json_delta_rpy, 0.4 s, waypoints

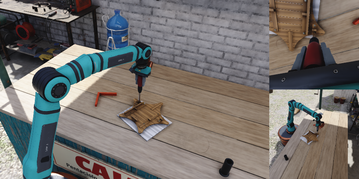R 767 -256 932, -2 1 -100, 7 100 1, 34. Base. Camera -267 -667 1732, 73 32 -61, 41 -91 2

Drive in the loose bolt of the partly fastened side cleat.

{"arm": {"position": {"x": -0.1, "y": -1.6, "z": -6.3}, "rotation": {"roll": -0.6, "pitch": -0.1, "yaw": -0.1}, "grip": 0.22}, "base": {"forward": 0.0, "left": -0.1, "turn_left": 0.0}}
